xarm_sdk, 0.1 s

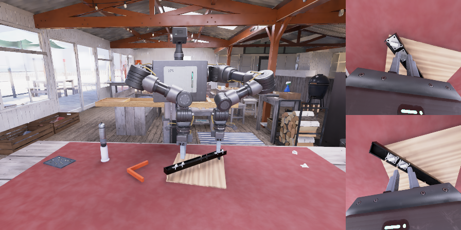R 498 -40 106, 0 0 -100, -95 32 0, 23. L 389 182 74, 1 -1 -100, 95 -31 1, 17. Base. Camera 1359 -188 527, -96 11 -24, 11 99 0
right.set_servo_cartesian([498.0, -39.8, 105.6, 180.0, -0.1, -108.7])
right.set_gripper_position(181)
left.set_servo_cartesian([389.1, 182.1, 74.2, 179.4, 0.2, 71.9])
left.set_gripper_position(135)
base.move(0.0, 0.0, 0.0)

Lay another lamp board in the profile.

right.set_servo_cartesian([498.0, -39.9, 105.6, 179.9, -0.1, -108.7])
left.set_servo_cartesian([388.9, 182.0, 72.5, 179.4, 0.2, 71.9])
left.set_gripper_position(126)
base.move(0.1, 0.0, 0.0)
